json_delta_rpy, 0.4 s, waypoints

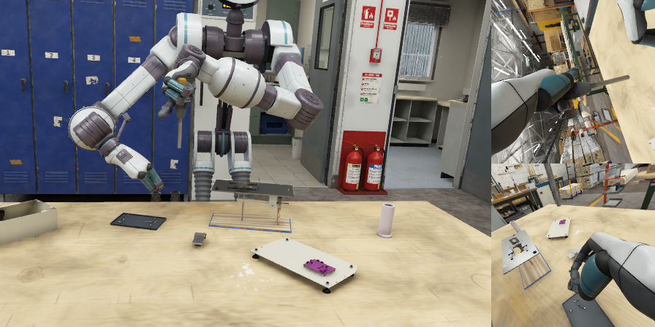R 680 -305 130, -32 57 -76, 91 40 -8, 0, tips 24 49 133, 28 65 135, 9 55 83. L 791 -209 397, 77 49 -41, -55 83 -5, 0, tips 85 -118 98, 31 -41 87, 8 -44 69. Base. Camera 1966 -312 532, -95 20 -24, 19 98 6

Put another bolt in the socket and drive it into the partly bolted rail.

{"right": {"position": {"x": 31.6, "y": 32.6, "z": 53.8}, "rotation": {"roll": 24.0, "pitch": 12.7, "yaw": -8.3}, "thumb": {"thumb_x": 0.5, "thumb_y": 3.2, "thumb_z": -1.7}, "index": {"index_x": 0.5, "index_y": -3.2, "index_z": -1.8}, "middle": {"middle_x": 0.0, "middle_y": 0.1, "middle_z": 0.0}}, "left": {"position": {"x": -0.5, "y": 0.0, "z": 1.0}, "rotation": {"roll": -0.2, "pitch": 0.2, "yaw": 0.0}, "thumb": {"thumb_x": -1.2, "thumb_y": -0.3, "thumb_z": 0.6}, "index": {"index_x": 0.9, "index_y": -1.4, "index_z": -5.3}, "middle": {"middle_x": -0.2, "middle_y": -4.2, "middle_z": -0.8}}}
